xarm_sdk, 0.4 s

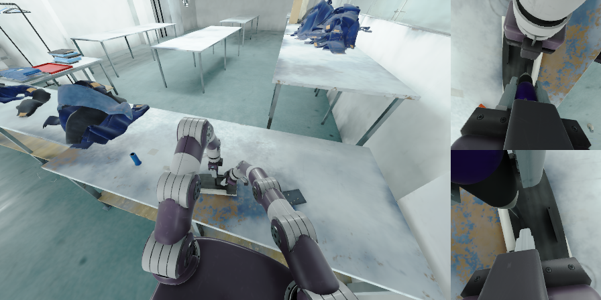R 516 199 44, -7 52 -85, 99 13 0, 0. L 503 245 163, 0 0 -100, -99 -17 0, 37. Base. Camera 19 26 883, 67 22 -71, 31 -95 0
right.set_servo_cartesian([516.0, 198.6, 44.0, 179.9, -31.7, 97.7])
right.set_gripper_position(0)
left.set_servo_cartesian([503.2, 244.7, 162.9, 179.9, -0.1, -80.3])
left.set_gripper_position(333)
base.move(0.0, 0.0, 0.0)

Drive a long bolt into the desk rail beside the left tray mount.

right.set_servo_cartesian([515.1, 198.6, 40.9, 180.1, -31.6, 97.6])
left.set_servo_cartesian([503.5, 244.5, 160.2, 179.9, -0.3, -80.5])
left.set_gripper_position(0)
base.move(0.0, -0.1, 0.0)
